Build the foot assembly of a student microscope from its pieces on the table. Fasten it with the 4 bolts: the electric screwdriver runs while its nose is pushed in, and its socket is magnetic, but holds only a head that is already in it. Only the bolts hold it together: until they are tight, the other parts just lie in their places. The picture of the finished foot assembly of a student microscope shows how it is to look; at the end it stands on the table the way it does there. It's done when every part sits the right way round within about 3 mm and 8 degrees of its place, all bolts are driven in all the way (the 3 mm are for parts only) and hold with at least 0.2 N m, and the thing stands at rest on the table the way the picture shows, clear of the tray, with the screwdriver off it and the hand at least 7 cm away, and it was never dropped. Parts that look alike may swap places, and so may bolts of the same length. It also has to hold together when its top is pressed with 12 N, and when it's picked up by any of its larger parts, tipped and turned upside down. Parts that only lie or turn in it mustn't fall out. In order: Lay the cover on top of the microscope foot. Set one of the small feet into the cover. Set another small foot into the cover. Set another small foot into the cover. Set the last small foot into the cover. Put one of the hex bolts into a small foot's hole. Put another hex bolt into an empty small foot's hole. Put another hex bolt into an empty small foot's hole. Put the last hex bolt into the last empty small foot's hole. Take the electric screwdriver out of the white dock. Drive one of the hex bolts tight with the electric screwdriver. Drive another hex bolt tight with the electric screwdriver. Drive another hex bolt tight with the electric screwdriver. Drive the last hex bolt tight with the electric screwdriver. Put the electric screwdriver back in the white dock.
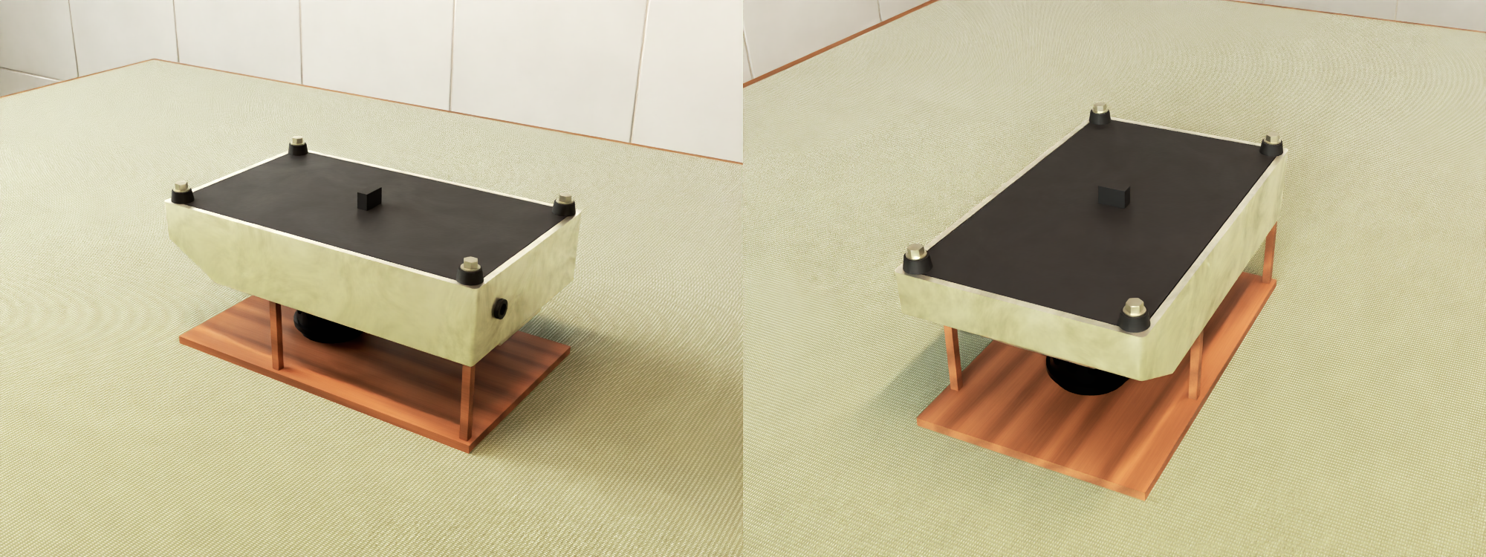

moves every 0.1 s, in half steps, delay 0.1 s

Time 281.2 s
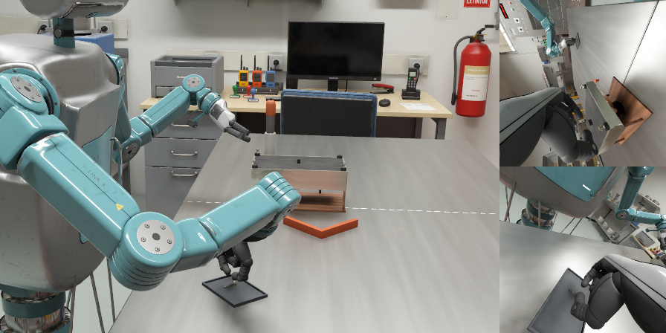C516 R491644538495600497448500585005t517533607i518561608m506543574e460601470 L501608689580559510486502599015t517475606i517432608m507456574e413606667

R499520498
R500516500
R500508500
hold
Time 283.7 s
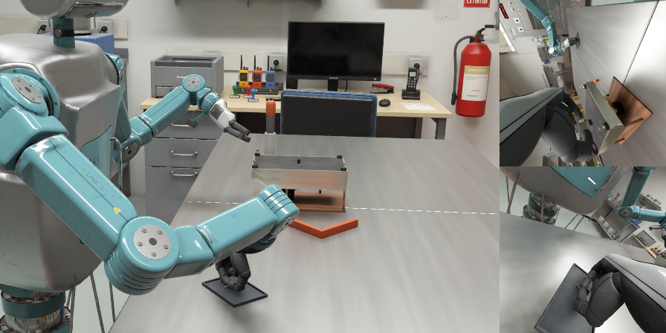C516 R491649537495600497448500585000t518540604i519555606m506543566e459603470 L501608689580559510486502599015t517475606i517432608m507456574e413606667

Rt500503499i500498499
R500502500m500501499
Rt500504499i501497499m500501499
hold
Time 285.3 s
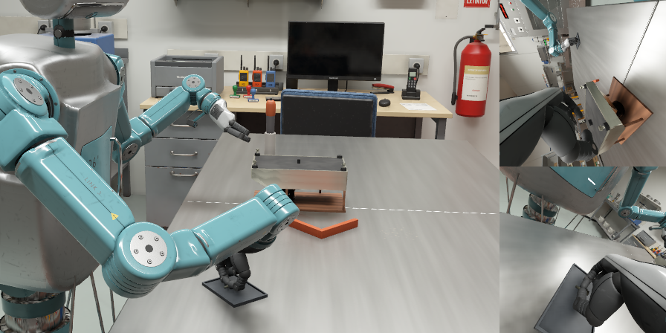C516 R491648537495600497448500585000t518540605i519554607m506545562e457605472 L501608689580559510486502599015t517475606i517432608m507456574e413606667

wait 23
Ri501496498
hold
hold
Rt500504499
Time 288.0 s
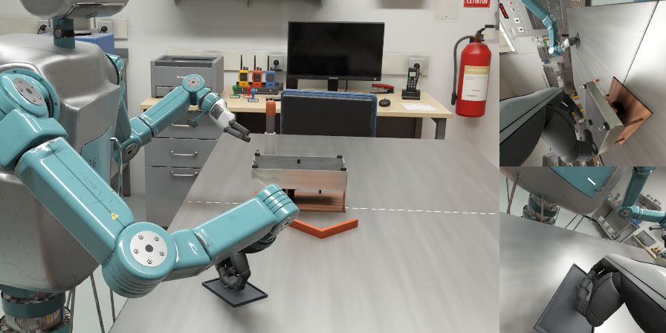C516 R491648537495600497448500585000t518540605i519554606m506545562e457605472 L501608689580559510486502599015t517475606i517432608m507456574e413606667

hold
R500498500 L499496496496498501500
R500492500 L499488486489494506500
R500480500 L498480474481492512500
R500466500t501505498 L496476462477488515500
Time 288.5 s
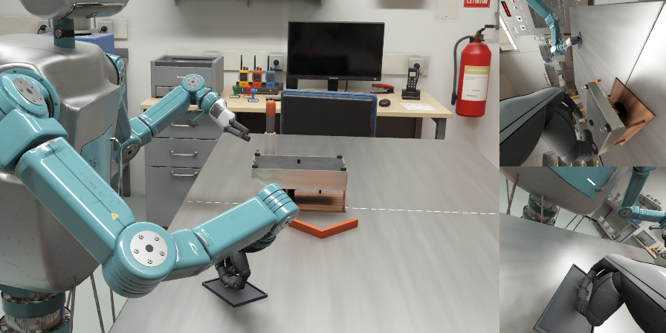C516 R491648537495600497448500585000t518540606i519554607m506545562e458605472 L501607688579560509484506599015t517475606i517432608m507456574e413606667

R498452497 L496472458473486518500
R493432490 L497470457472486519500
R489418478 L500470457470486520500
R483412468 L499470456470486520500
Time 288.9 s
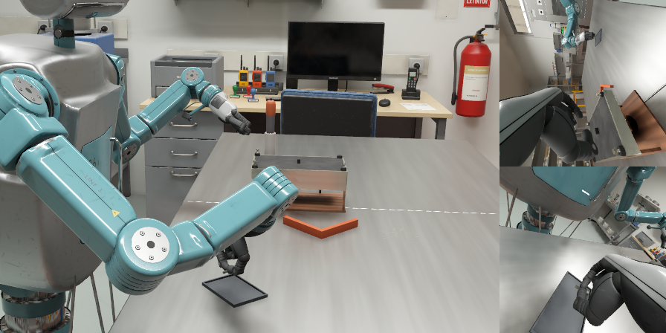C516 R490638536496600497448500585000t518540606i519554607m506545562e459603470 L500602679570571504473520594015t517475606i517432608m507456574e413606667

R481414459 L497470457472486519500
R482416456e508458451 L496472458472486519500
R480418455 L496472458473484521500
R480420455e506442445 L497472457474484522500
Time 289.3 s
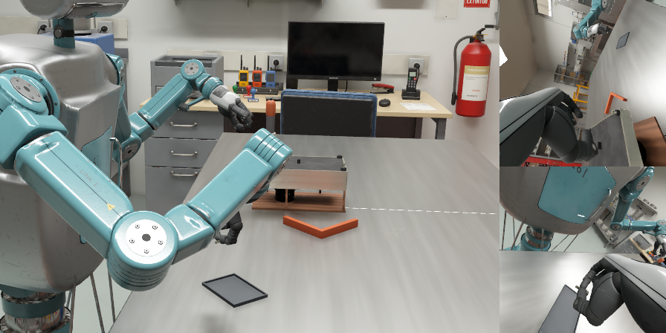C516 R487620529496600497448500585000t518540606i519554607m506545562e460596462 L499596670559581496460534585015t517475606i517432608m507456574e413605668

R481426459 L499474456474486522500
R486438468e502458466 L497476457471486522500
R490458480i501495497 L498476458474486522500
R494480489 L500474460474486522500
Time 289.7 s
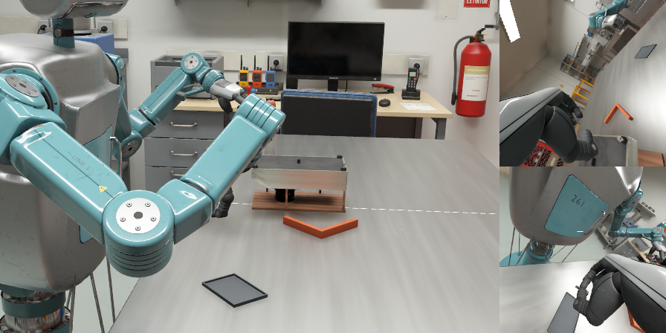C516 R483604521496600497448500585000t518540606i519554607m506545562e461586453 L497591660546587486445541573015t517475606i517432608m507456574e414604669

L499474463477486520500
R500500500 L500478470481488517500
L499484478485492514500
hold
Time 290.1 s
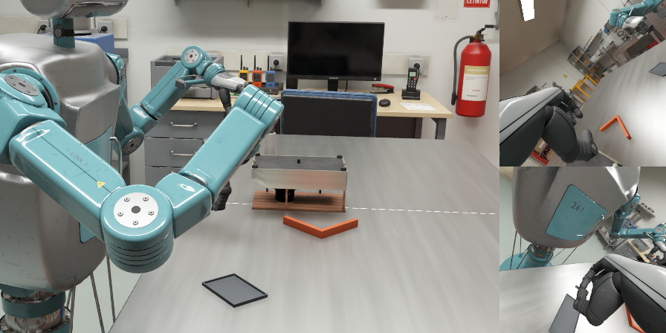C516 R482602519495600497448500585000t518540606i520554607m506545562e461585451 L497586652535590476432543560015t517475606i517432608m507456574e415601671

hold
L500500500
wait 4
B500502500
B500505500
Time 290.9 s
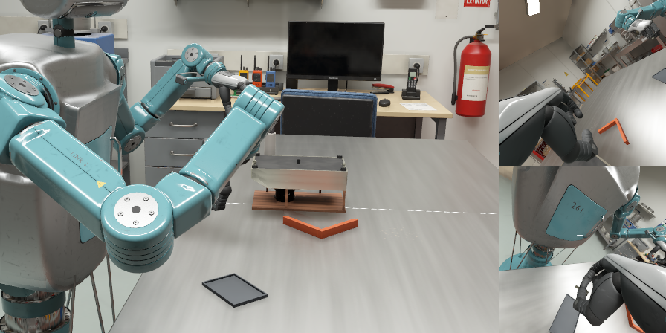C516 R482602519495600497448500585000t518540606i520554607m506545562e461585451 L497585651533591473430543557015t517475606i517432608m507456574e416601672

B500510500
B500515500
B500520500
B500525500
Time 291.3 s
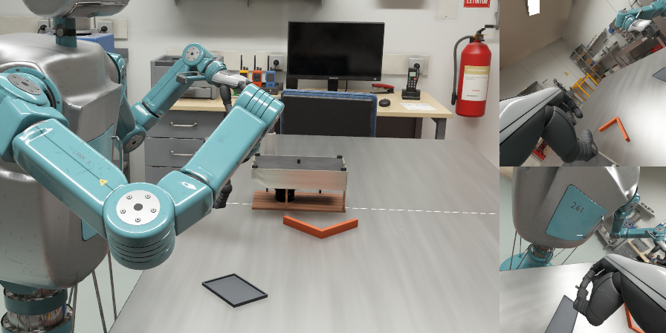C516 R482602523495600497448500585000t518540606i520554607m506545562e461585455 L497585655533591473430542557015t517475606i517432608m507456574e416601676

B500529500
B500533500
B500537500
B500542500
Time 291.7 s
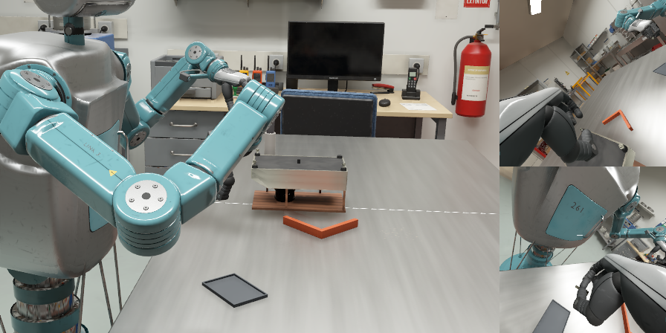C516 R483602535495600497448500585000t518540606i520554607m506545562e462585468 L498585667533591473430542557015t517475606i517432608m507456574e417600688

B500546500
B500549500
B501553500
B501556500
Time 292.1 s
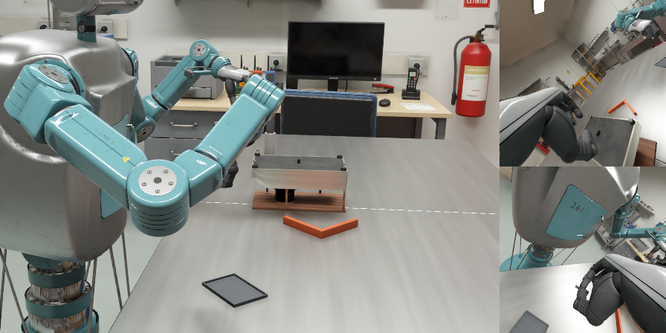C516 R485602555495600497448500585000t518540606i520554607m506545562e464585487 L499585687533591473430542557015t517475606i517432608m507456574e418600708

B500559500
B500562500
Rt501504498 B500565500
B500567500
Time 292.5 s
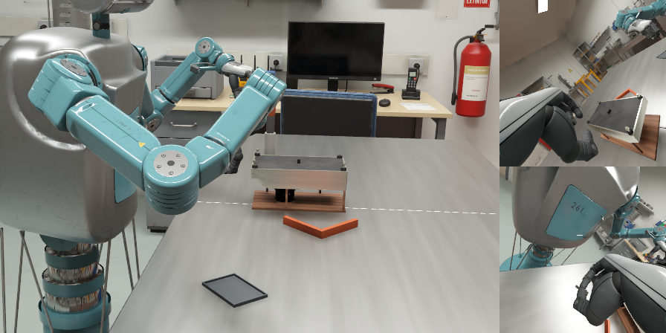C516 R487602581495600497448500585000t518541606i520554607m506545562e466585513 L502585712533591473430542557015t517475606i517432608m507456574e421600733

B500569500
B500570500
Rt501502499i500497498m500500501 B500572500
Rm500500503 B500573500
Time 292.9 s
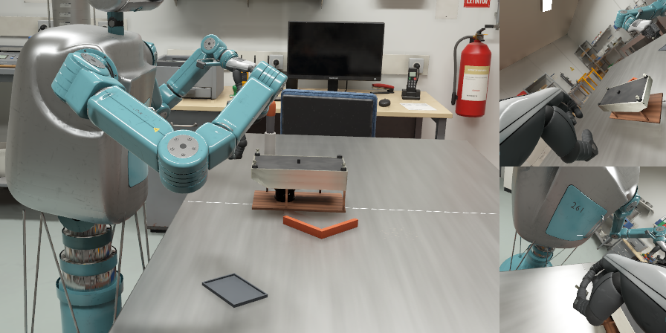C516 R489602611495600497448500585000t518541606i520554607m506545562e469585543 L504585743533591473430542557015t517475606i517432608m507456574e423600763

Rm500499503 B501574500
Rt500502499m500499503 B501574500
Rt500503499i501496498m500500501 B500574500
B500574500
